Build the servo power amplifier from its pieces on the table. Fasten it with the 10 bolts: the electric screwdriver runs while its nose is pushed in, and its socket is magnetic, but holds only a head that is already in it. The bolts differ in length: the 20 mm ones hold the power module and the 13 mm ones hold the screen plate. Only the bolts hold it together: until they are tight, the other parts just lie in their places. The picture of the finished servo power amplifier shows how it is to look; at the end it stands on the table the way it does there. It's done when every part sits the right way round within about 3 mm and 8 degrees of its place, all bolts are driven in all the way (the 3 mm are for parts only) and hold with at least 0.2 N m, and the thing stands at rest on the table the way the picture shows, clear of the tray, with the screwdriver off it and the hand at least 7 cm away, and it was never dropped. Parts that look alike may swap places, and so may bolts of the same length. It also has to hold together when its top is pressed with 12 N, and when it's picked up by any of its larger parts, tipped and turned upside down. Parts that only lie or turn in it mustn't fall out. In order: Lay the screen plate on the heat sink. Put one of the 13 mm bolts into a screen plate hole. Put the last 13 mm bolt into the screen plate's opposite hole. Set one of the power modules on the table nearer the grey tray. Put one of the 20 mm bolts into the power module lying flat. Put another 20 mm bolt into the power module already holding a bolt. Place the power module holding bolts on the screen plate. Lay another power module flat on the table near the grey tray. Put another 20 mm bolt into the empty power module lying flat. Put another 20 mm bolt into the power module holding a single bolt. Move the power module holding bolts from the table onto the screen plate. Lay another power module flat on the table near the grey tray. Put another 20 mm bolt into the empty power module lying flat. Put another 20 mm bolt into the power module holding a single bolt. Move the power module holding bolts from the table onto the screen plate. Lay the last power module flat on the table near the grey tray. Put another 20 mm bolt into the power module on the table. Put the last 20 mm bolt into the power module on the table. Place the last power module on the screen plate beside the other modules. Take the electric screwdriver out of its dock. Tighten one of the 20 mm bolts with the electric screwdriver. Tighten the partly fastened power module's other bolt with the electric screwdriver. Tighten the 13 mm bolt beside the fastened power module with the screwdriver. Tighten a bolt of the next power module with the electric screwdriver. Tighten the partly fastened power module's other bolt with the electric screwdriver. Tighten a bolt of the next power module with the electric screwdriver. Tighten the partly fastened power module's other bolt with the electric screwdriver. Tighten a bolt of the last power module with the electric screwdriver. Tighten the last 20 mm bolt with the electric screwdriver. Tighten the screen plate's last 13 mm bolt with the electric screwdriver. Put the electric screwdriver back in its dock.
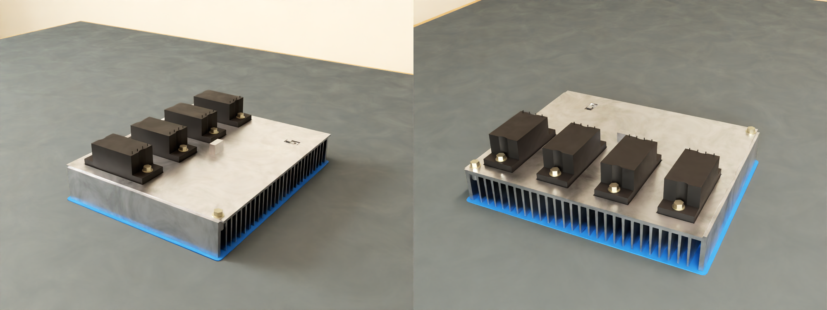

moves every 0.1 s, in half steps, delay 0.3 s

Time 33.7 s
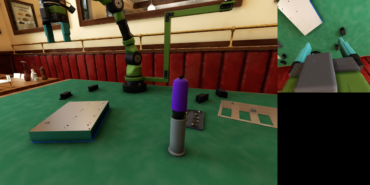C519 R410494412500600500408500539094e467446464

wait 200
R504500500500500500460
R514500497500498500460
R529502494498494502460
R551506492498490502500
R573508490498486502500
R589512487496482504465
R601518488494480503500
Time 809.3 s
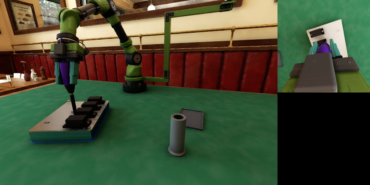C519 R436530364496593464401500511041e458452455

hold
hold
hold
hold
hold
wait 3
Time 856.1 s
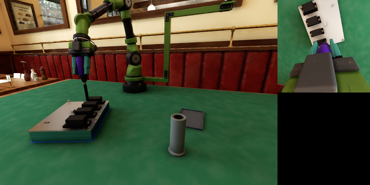C519 R436528395496594466401500511041e477442474

hold
hold
hold
hold
hold
hold
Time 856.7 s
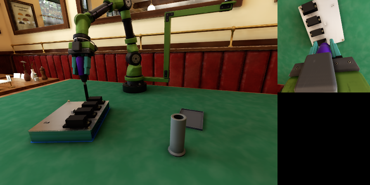C519 R436528395496594466401500511041e477442474

R500504500
R500506500
R500508500
R500510502
R500510502
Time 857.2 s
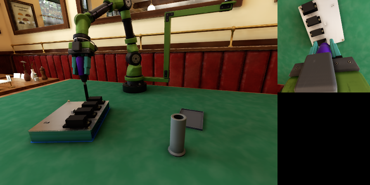C519 R436528395496594466401500511041e477442474

R500510500
hold
hold
R500508502
hold
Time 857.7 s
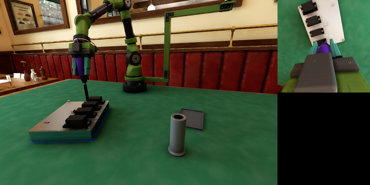C519 R436529395497594466401500511041e477442474

hold
hold
R500510502
hold
hold
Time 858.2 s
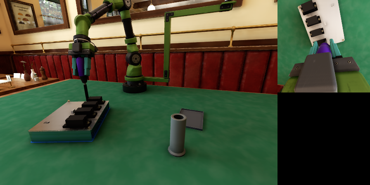C519 R436529395497594466401501511041e477442474

hold
hold
R500510500
hold
hold
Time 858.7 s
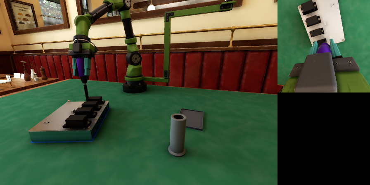C519 R436529395497594466401501511041e477442474

R500510502
hold
hold
hold
hold
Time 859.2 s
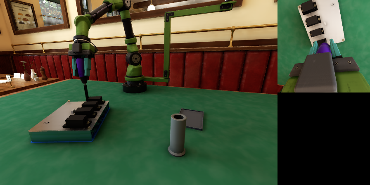C519 R436529395497594466401501511041e476443474

R500508500
hold
R500508500
hold
R500510502
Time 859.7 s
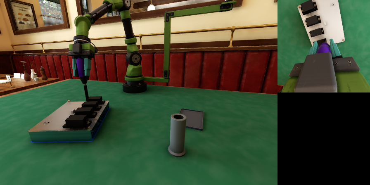C519 R436530395497594466401501511041e476443474

hold
hold
hold
R500510500
hold
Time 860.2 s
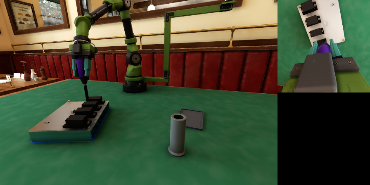C519 R436530395497594466401501511041e476443474

hold
hold
hold
hold
hold
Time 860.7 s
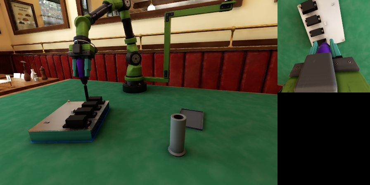C519 R436530395497594466401500510041e476443474

hold
hold
hold
hold
hold
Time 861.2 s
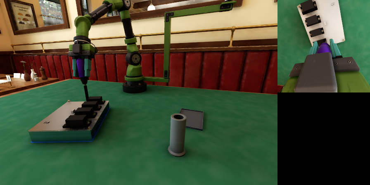C519 R436530395497594466401500511041e476443474

hold
hold
hold
hold
hold
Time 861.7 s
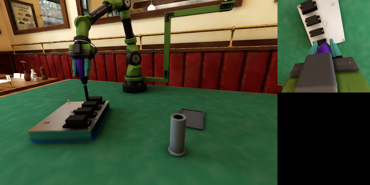C519 R436530395497594466401500511041e476443474

hold
hold
hold
hold
hold
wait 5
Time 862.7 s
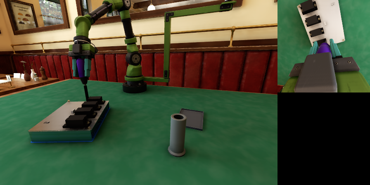C519 R436530395497594466401500511041e476443474

hold
hold
hold
hold
hold
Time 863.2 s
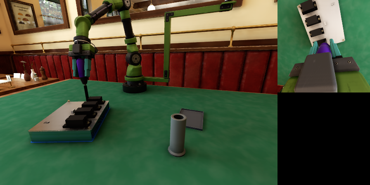C519 R436530395497594466401500511041e476443474

hold
hold
hold
hold
hold
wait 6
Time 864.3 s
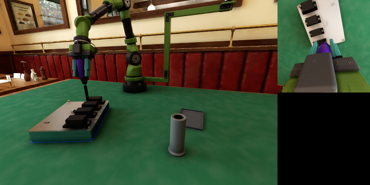C519 R436530395497594466401500511041e476443474

hold
hold
hold
hold
hold
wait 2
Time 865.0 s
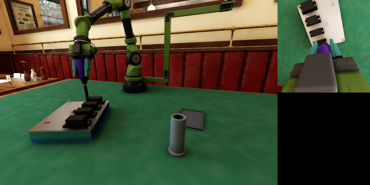C519 R436530395497594466401500511041e476443474

hold
hold
hold
hold
hold
hold
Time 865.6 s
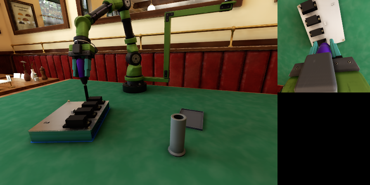C519 R436530395497594466401500511041e476443474

hold
hold
hold
hold
hold
hold
